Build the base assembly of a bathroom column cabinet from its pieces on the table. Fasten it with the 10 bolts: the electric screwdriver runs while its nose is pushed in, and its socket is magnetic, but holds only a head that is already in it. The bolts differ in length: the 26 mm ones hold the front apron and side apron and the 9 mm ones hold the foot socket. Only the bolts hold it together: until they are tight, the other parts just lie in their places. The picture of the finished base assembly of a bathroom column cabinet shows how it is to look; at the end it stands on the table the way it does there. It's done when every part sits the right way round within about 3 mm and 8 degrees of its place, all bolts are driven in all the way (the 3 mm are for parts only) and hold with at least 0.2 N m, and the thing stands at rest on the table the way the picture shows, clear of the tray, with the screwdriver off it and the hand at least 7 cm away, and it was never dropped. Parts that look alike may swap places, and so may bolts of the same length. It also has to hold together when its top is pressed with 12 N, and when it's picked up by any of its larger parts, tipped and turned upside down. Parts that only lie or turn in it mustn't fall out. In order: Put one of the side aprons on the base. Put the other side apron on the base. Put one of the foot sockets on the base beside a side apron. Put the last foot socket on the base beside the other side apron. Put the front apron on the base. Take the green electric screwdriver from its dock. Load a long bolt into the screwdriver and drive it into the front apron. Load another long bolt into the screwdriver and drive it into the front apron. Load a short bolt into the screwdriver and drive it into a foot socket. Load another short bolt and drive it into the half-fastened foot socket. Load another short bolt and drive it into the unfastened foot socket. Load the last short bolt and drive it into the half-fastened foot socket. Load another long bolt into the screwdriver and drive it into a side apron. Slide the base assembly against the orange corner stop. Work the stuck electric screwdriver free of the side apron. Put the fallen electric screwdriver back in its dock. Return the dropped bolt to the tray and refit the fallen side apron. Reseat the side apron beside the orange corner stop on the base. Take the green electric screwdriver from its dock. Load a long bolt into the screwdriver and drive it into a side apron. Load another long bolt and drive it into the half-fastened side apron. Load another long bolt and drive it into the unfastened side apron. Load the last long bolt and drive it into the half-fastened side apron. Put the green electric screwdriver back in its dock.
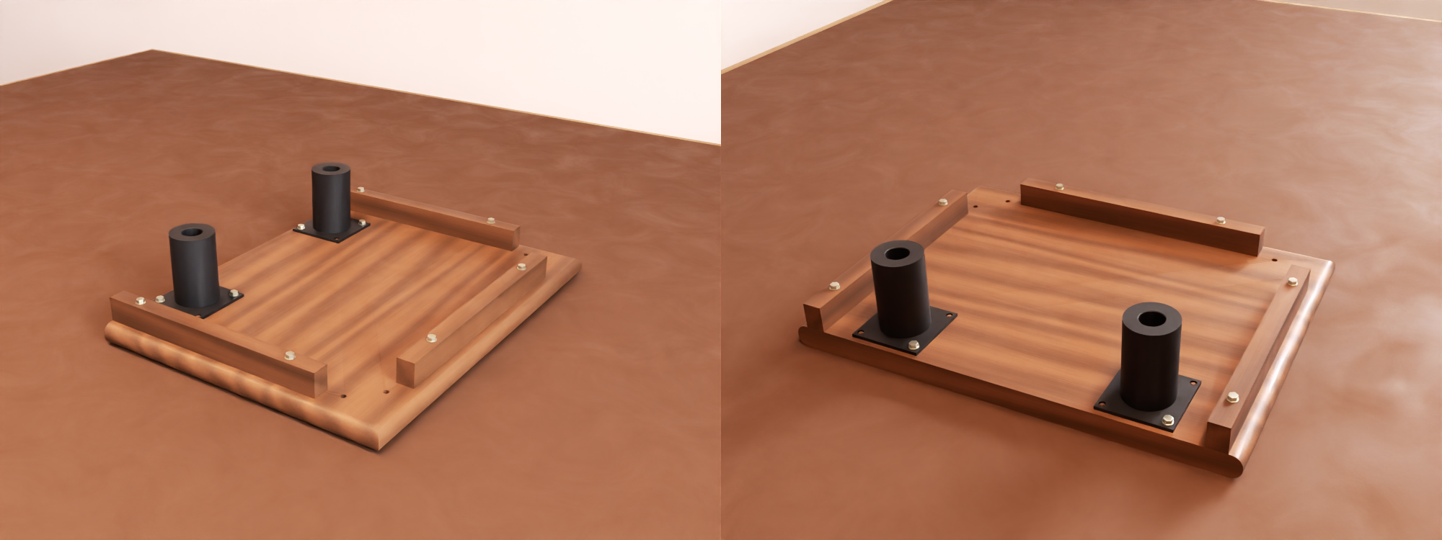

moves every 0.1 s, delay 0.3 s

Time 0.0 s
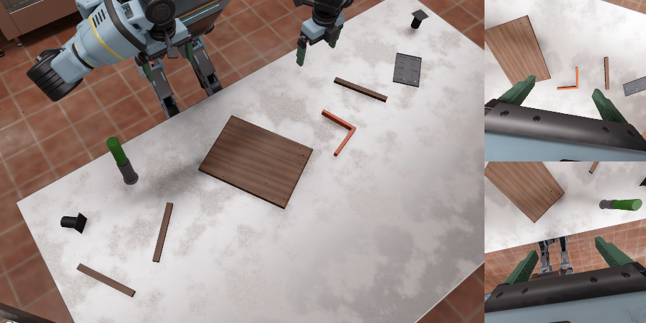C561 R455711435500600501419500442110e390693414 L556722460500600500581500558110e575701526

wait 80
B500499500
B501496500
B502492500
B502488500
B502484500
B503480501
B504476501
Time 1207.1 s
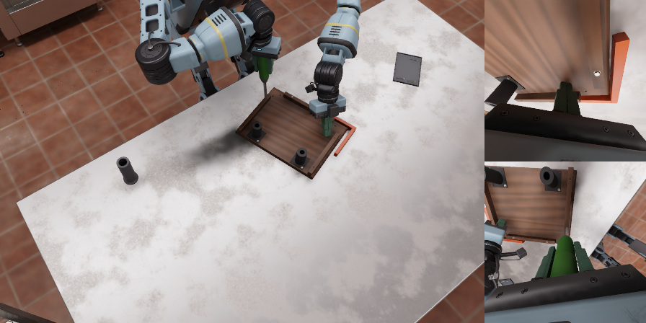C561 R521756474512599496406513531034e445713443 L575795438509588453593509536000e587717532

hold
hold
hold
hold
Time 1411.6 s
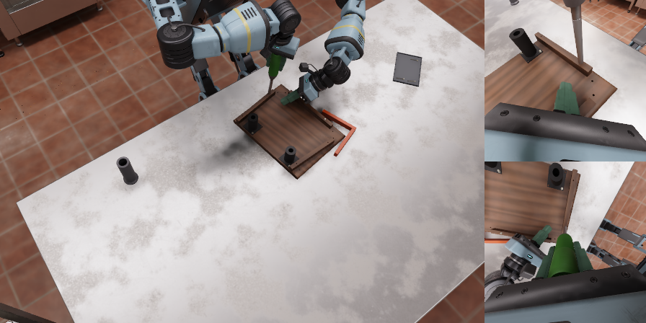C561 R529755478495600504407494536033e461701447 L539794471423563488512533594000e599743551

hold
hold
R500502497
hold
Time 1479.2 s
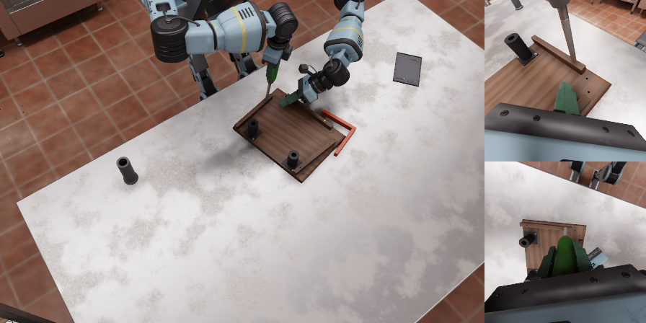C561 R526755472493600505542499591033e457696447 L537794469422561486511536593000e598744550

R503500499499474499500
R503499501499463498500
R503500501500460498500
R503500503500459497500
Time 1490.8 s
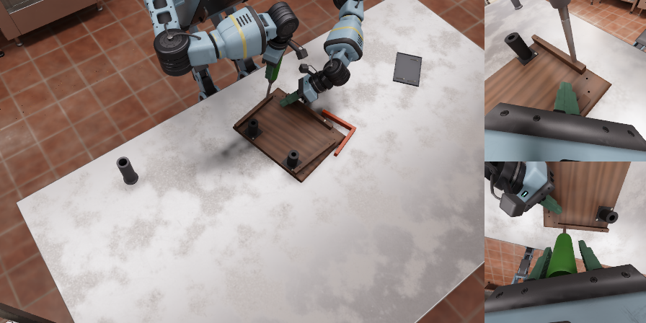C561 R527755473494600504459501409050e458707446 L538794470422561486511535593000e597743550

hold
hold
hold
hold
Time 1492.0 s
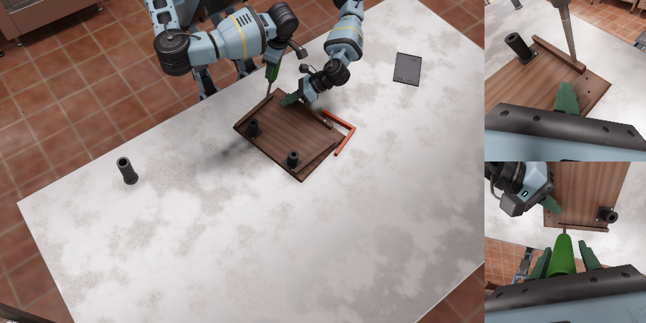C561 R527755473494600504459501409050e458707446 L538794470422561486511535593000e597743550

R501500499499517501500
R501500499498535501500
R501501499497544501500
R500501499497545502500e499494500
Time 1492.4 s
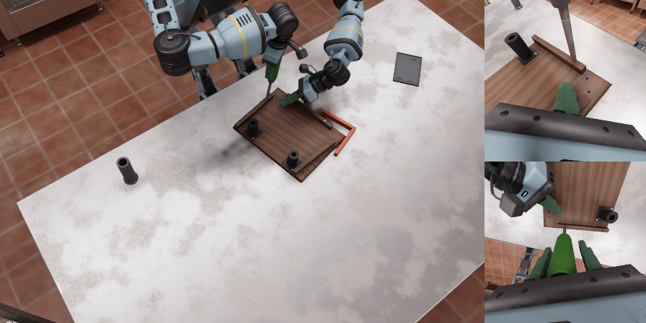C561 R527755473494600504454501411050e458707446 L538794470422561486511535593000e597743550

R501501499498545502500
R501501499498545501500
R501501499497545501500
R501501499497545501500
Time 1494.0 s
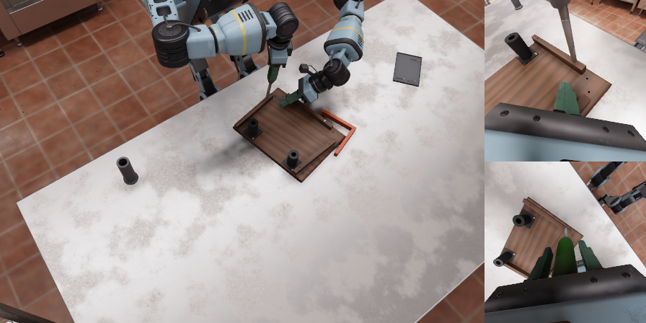C561 R527755473493600504509497600050e457699447 L538794470422561486511536593000e598743550

R501501499500502500460
R500501499500500500460
R501501498500499500490
R501501498499498500490
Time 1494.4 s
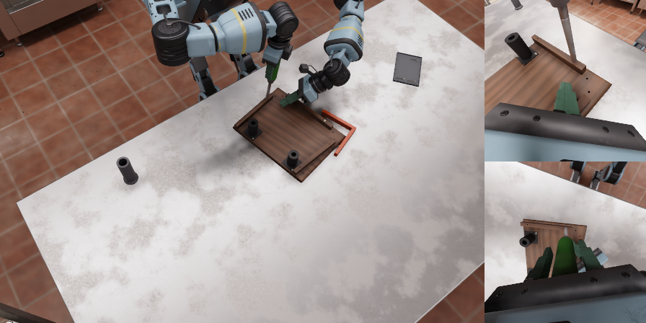C561 R527755473494600504542499591036e457698447 L538794470422561486511536593000e598743550

R502501500499484499490
R503501500499468499500e503499501
R503500501499460499500
R503500502499458498500
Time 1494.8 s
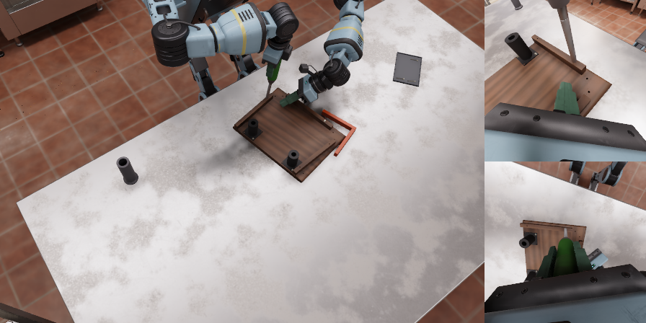C561 R526755473493600504538499593033e458699447 L538794470422561486511536593000e598743550

R502500502500459499500
R501500503500459498500
R501500502502459497500e494502498
R501500502503459498500
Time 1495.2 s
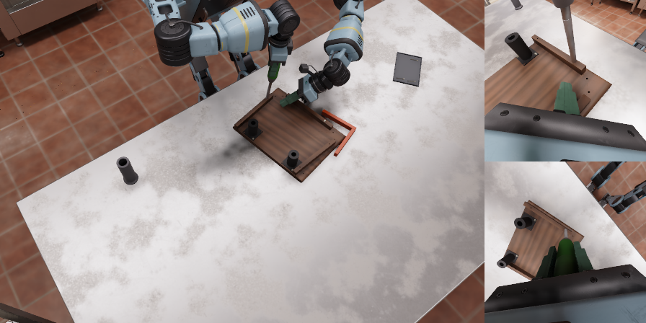C561 R526755474490600499479499598033e460699447 L538794470422561486511535593000e598743550

R501500503502459499500
R499500503503459499500
R498500503503458500500e493503498
R498501502504459500500
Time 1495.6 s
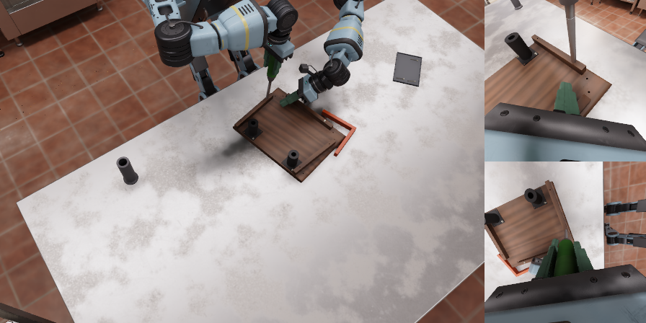C561 R526755474494600494426500567033e459700447 L538794470422561486511535593000e598743550

R497501502504459500500
R496500502505459501500
R496501501504459502500e492503498
R496500501502459503500
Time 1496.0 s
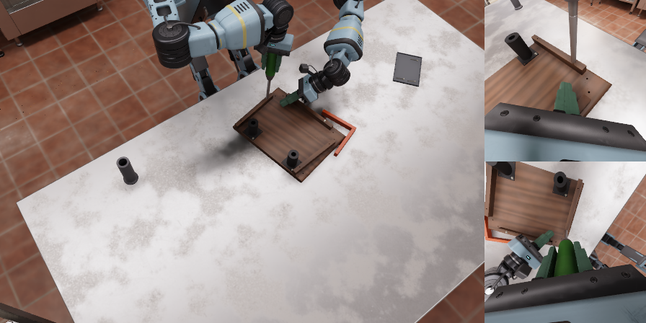C561 R525755475499600491401500510033e456701446 L538794470422561486511535593000e597743550

R495501501502460503500
R495500500502459503500
R495500499502459504500
R495500498501461504500
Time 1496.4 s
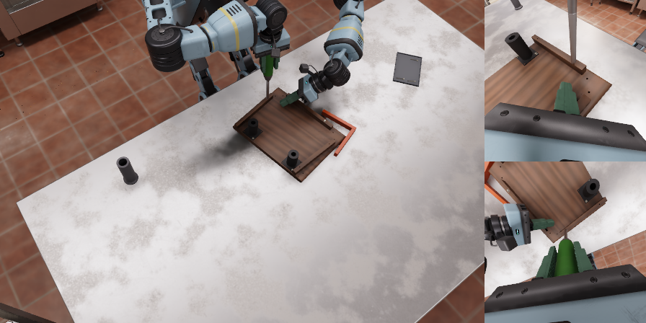C561 R525755475506600493414501450033e451702445 L538794470422561486511535593000e597743550

R496501498501475505490e500500500
R496501498502491506490
R496501499501499505490
hold
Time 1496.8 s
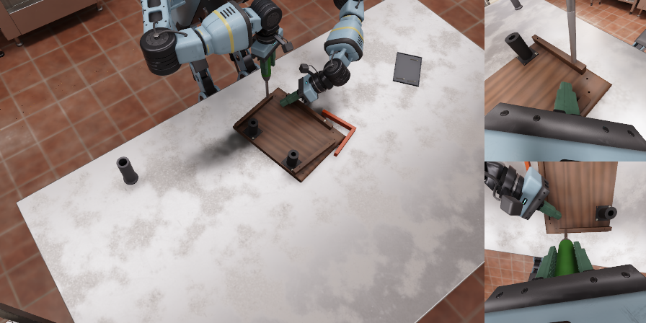C561 R524755474510599497456501410033e449704444 L538794470422561486511535593000e597743550

R496502499
R496501499
hold
hold
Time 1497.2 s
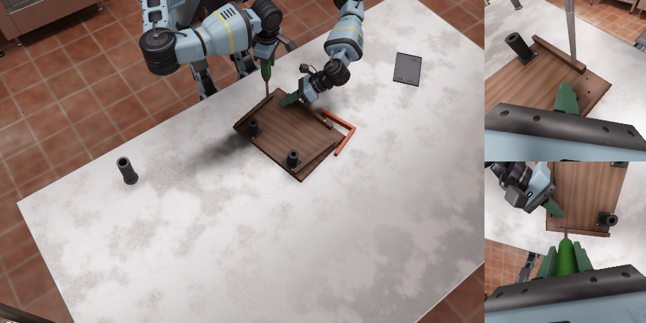C561 R524754474510600497459501409032e449704444 L538794470422561486511535593000e597743550

R497502498
R496501499
R497502499
R497502499
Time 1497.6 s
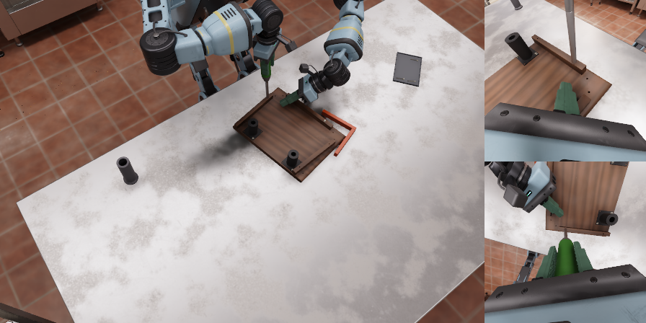C561 R524754474508600498459502409032e449704444 L538794470422561486511535593000e597743550

R497502498500501503517
hold
R497502499
hold
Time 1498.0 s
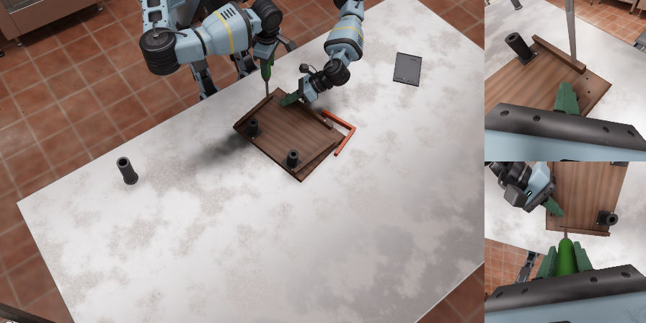C561 R524754474509600498459502409033e449704444 L538794470422561486511535593000e597743550

hold
hold
hold
hold
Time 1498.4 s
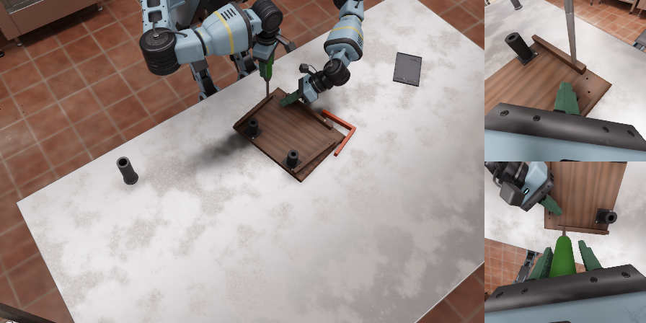C561 R523755474506600498458501409050e449704444 L538794470422561486511535593000e597743550

hold
hold
hold
hold
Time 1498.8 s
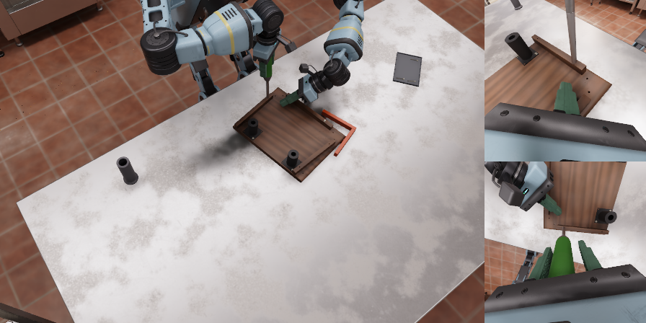C561 R523755474506600498458500409050e450704444 L538794470422561486511535593000e597743550

hold
hold
hold
hold
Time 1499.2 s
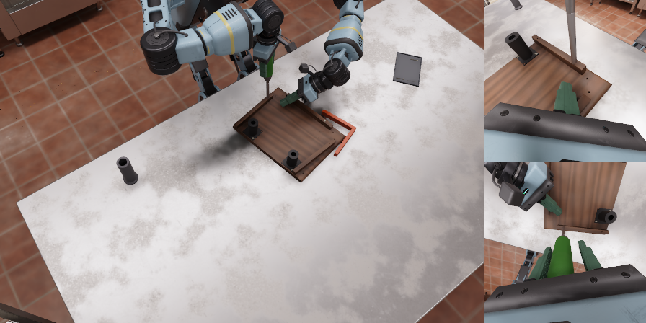C561 R523755474505600498458500409050e450704444 L538794470422561486511535593000e597743550

hold
hold
hold
hold
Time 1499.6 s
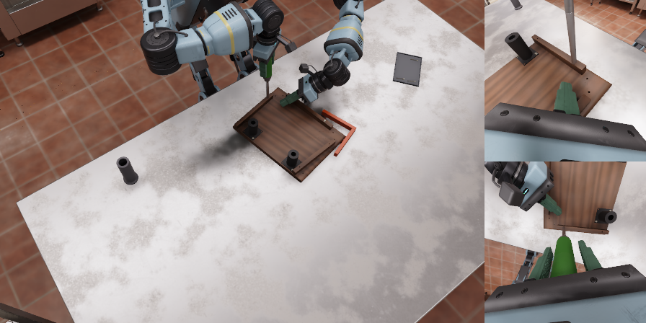C561 R523755474506600498458500409050e450704444 L538794470422561486511535593000e597743550

hold
hold
hold
hold
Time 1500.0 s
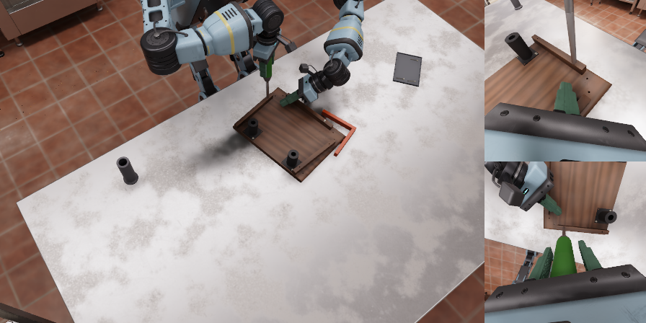C561 R523755474506600498458500409050e450704444 L538794470422561486511535593000e597743550

hold
hold
hold
hold
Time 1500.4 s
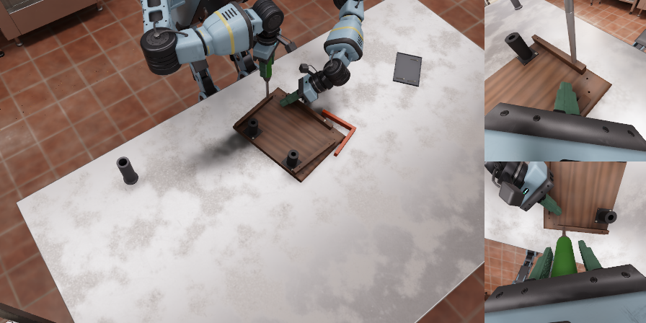C561 R523755474506600498458500409050e450704444 L538794470422561486511535593000e597743550

hold
hold
hold
hold
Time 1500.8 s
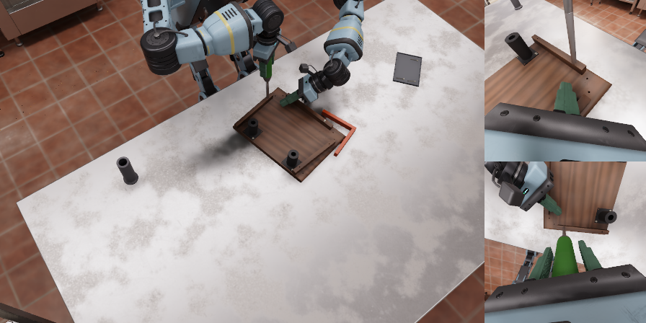C561 R523755474506600498458500409050e450704444 L538794470422561486511535593000e597743550

hold
hold
hold
hold
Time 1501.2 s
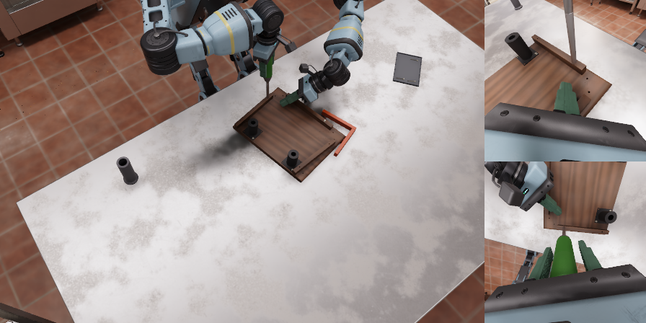C561 R523755474506600498458500409050e450704444 L538794470422561486511535593000e597743550

hold
hold
hold
hold
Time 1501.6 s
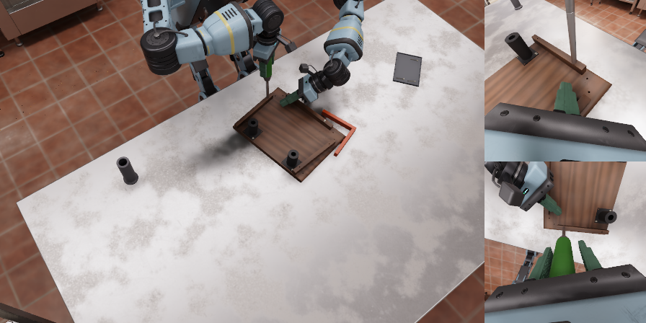C561 R523755474506600498458500409050e450704444 L538794470422561486511535593000e597743550

hold
hold
hold
hold
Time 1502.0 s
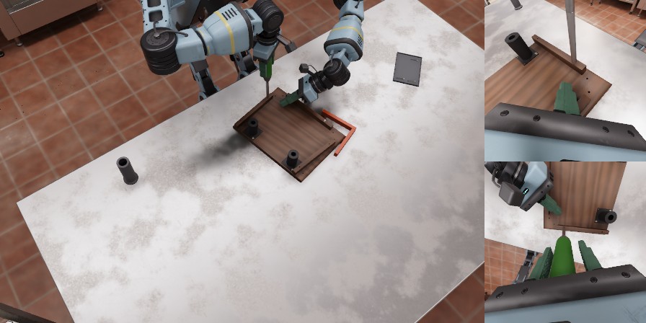C561 R523755474506600498458500409050e450704444 L538794470422561486511535593000e597743550

hold
hold
hold
hold
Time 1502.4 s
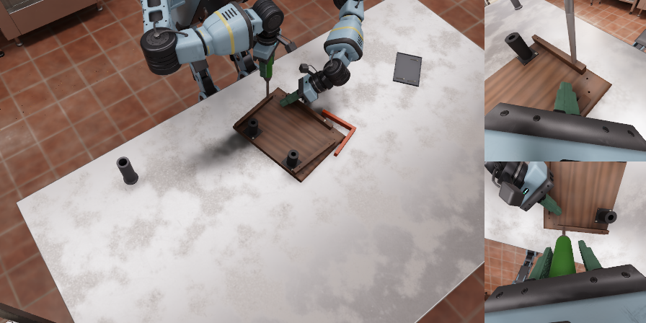C561 R523755474506600498458500409050e450704444 L538794470422561486511535593000e597743550

hold
hold
hold
hold
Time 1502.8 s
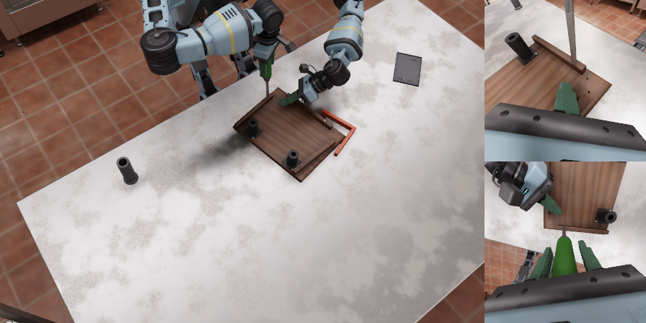C561 R523755474506600498458500409050e450704444 L538794470422561486511535593000e597743550

hold
hold
hold
hold
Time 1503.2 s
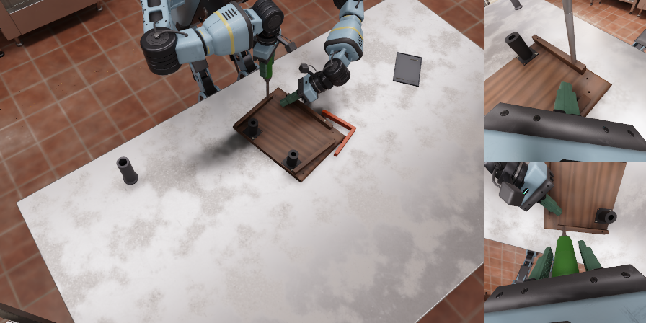C561 R523755474506600498458500409050e450704444 L538794470422561486511535593000e597743550

hold
hold
hold
hold
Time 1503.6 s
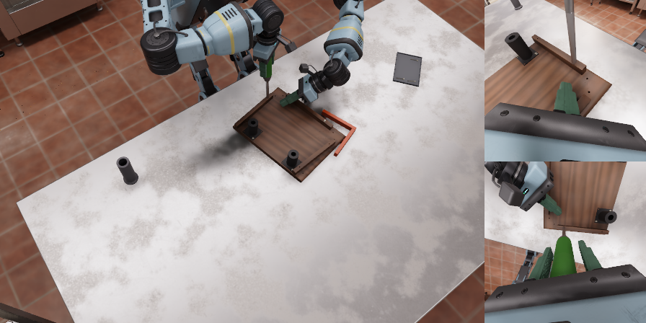C561 R523755474506600498458500409050e450704444 L538794470422561486511535593000e597743550

hold
hold
hold
hold
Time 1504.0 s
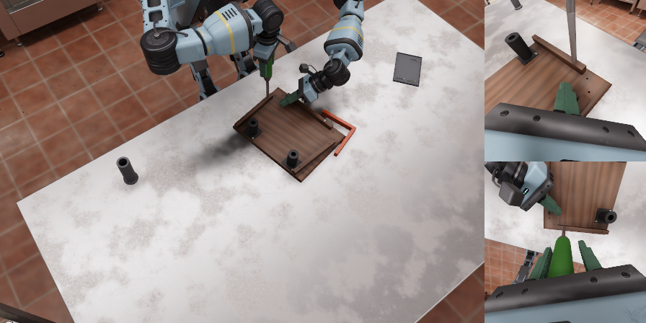C561 R523755474506600498458500409050e450704444 L538794470422561486511535593000e597743550

hold
hold
hold
hold
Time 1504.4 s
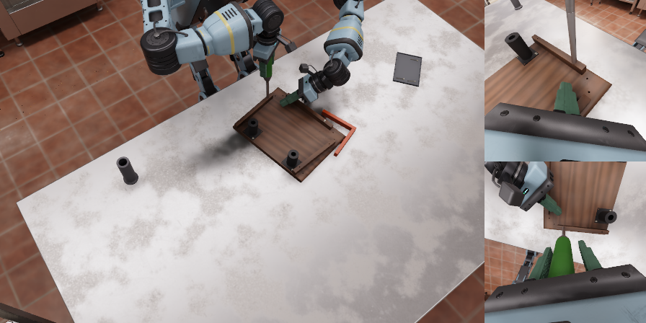C561 R523755474506600498458500409050e450704444 L538794470422561486511535593000e597743550

hold
hold
hold
hold
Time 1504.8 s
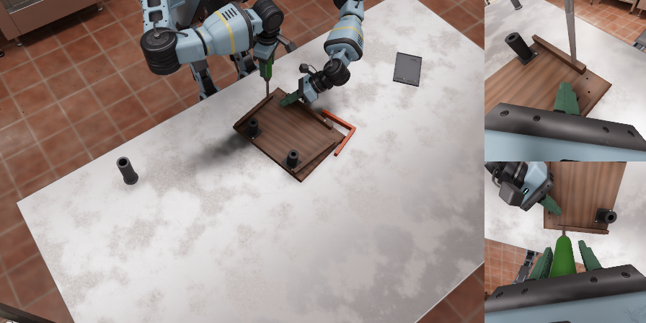C561 R523755474506600498458500409050e450704444 L538794470422561486511535593000e597743550

hold
hold
hold
hold
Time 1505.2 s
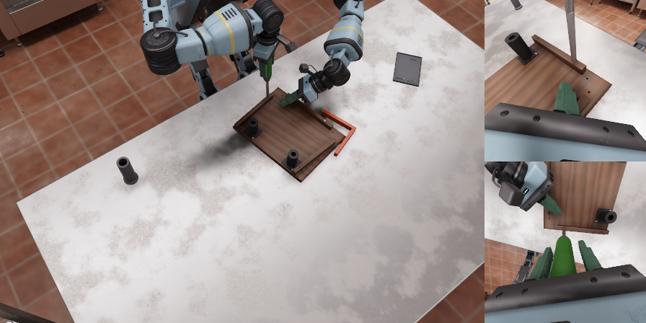C561 R523755474506600498458500409050e450704444 L538794470422561486511535593000e597743550

hold
hold
hold
hold
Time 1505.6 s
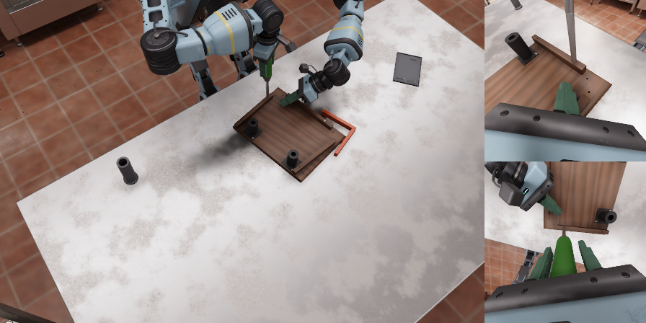C561 R523755474506600498458500409050e450704444 L538794470422561486511535593000e597743550

hold
R500501501
R499501503
R499501502
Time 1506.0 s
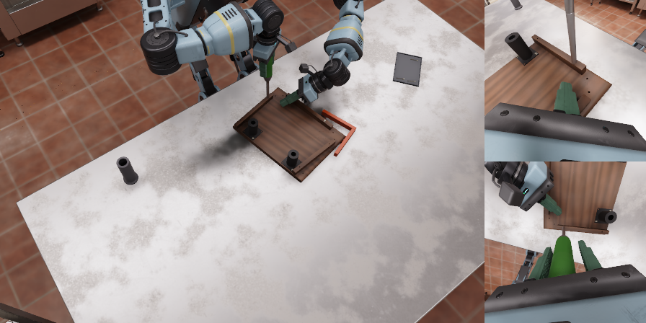C561 R523755474506600498458500409050e450704444 L538794470422561486511535593000e597743550

hold
hold
R501501499501500500460
R501501499501500500460
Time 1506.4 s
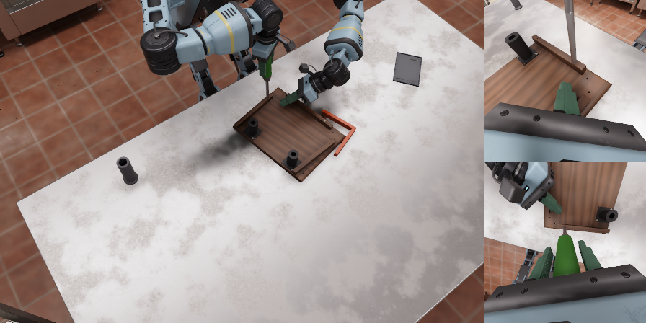C561 R522755475506600498458500409050e450704444 L538794470422561486511535593000e597743550

R501501499500500500460
R500500499500499500490
R500500499500499501490
R500500499500500501490
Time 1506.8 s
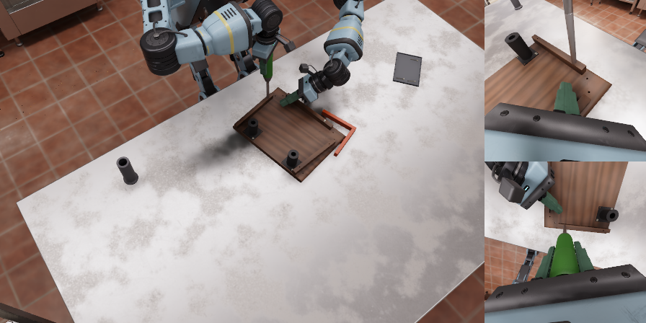C561 R523755475506600499458501409033e449704444 L538794470422561486511535593000e597743550

hold
hold
hold
R499499500
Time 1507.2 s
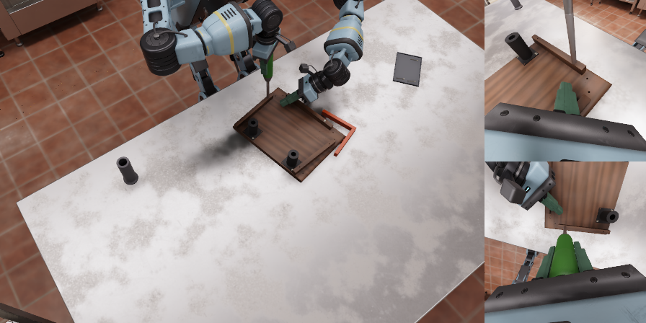C561 R523755475507600498459501409033e449704444 L538794470422561486511535593000e597743550

hold
hold
hold
hold
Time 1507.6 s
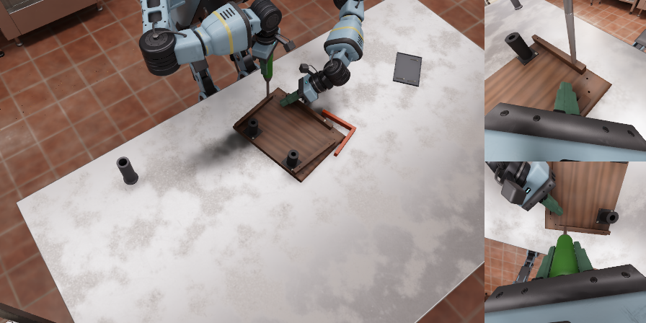C561 R523755475509600497459501409033e449704444 L538794470422561486511535593000e597743550

hold
hold
R499500500502502504500
R500499500503518504500
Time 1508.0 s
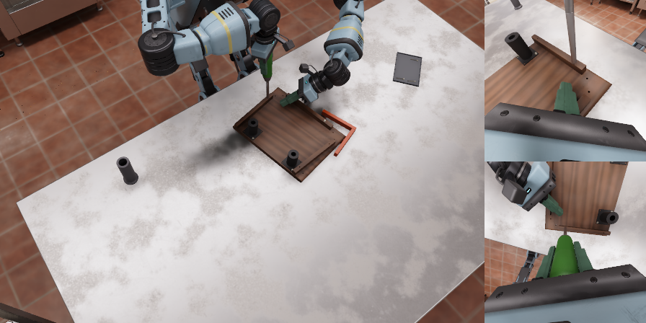C561 R523755475509600497459501409032e448705444 L538794470422561486511535593000e597743550

R500499500505535504500
R500498500506543503500e506495501
R500498501507545503500
R500498501506546502500
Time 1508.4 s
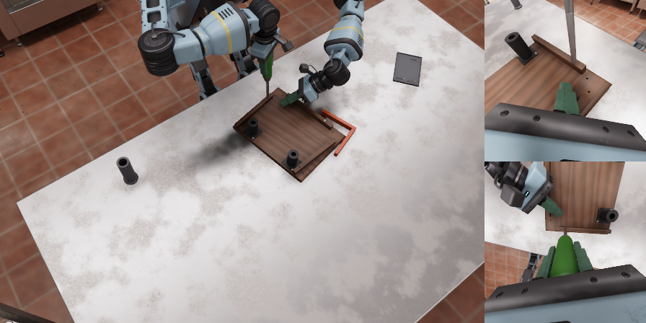C561 R523755475509599496442502418033e449704444 L538794470422561486511535593000e597743550

R501498500507545501500
R501498499506545500500e501496501
R501498499506545500500
R500500499506546499500
